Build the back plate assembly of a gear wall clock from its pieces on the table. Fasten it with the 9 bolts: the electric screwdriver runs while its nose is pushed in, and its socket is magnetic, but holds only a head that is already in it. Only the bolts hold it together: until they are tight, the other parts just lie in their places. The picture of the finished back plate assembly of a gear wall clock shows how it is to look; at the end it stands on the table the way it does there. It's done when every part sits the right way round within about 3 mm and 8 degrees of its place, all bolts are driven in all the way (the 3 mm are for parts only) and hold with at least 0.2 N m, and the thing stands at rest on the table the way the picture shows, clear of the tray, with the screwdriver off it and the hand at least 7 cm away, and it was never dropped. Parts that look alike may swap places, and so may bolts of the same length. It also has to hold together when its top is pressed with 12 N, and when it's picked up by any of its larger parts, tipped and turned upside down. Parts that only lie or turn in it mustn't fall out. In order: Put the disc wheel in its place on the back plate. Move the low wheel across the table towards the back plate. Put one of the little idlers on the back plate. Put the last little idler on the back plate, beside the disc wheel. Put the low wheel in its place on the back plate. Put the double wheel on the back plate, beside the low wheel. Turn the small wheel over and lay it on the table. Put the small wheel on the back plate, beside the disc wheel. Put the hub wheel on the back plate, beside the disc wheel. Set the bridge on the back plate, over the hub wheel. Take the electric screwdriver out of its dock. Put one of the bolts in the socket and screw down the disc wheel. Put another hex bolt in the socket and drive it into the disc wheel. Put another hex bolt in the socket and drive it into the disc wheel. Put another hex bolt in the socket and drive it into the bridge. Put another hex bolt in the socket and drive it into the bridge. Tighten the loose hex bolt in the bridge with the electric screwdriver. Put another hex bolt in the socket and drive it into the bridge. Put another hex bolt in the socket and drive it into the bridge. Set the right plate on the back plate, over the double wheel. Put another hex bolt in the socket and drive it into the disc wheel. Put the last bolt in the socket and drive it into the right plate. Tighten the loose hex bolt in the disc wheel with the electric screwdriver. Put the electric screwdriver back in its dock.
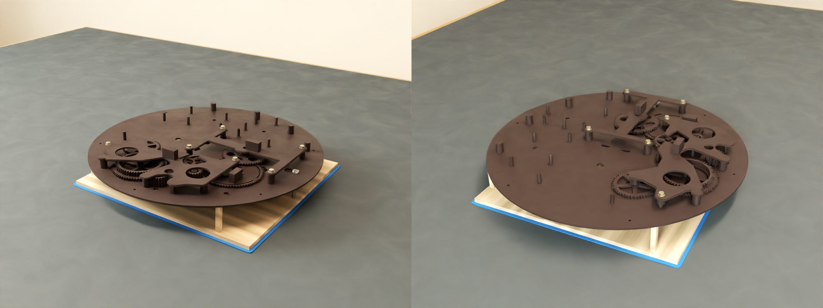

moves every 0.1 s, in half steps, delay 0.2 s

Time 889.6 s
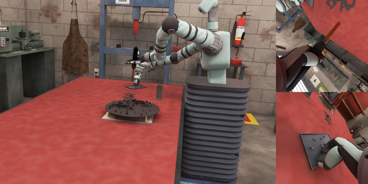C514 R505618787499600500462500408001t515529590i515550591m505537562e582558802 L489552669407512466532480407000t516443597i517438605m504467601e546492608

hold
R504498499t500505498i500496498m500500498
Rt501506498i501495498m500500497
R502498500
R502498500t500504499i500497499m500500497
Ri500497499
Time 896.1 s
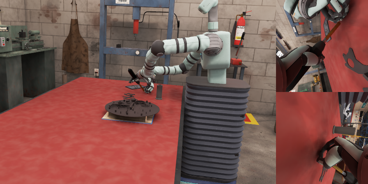C514 R521617735438575478545511411000t516535590i516545591m505538553e600577796 L493596720425565512496513401000t516443596i517438605m504468601e534524635

hold
hold
Lm501507496
hold
hold
Lm501508495
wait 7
Lm501507496
hold
hold
hold
L504494499m501508495
L508496499
R502498500 L510498496
L508498499
L507498503
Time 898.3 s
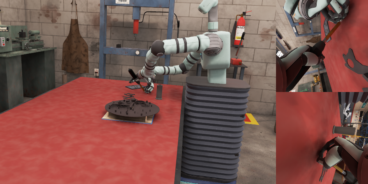C514 R521617735438575478545511411000t516535590i516545591m505538553e600577796 L494597720425565512496513401000t516443596i517438605m504468601e534525634

hold
L504498499
hold
hold
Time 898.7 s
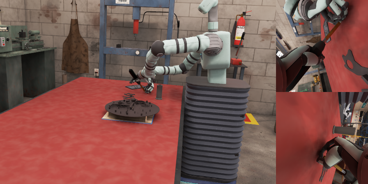C514 R521617735438575478545511412000t516534590i516545591m505538553e600577796 L495597720425565512496513401000t516443596i517438605m504468601e534525634

hold
hold
Lm501507496
L502494500
hold
hold
Lm501508495
Ri500496498
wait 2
